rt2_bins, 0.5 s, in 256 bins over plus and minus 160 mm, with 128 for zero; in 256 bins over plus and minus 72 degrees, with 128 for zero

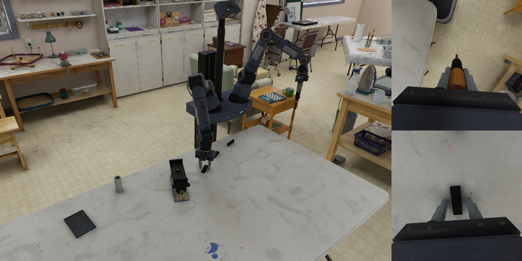R 437 -487 18, 0 1 -100, 83 55 0, 44. L 402 399 303, -1 0 -100, -25 97 0, 28. Base. Camera 1535 -1383 1081, -69 52 -50, 60 80 1

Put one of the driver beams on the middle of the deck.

0 127 128 168 131 111 162 102 128 128 128 128 128 128 255 128 128 128
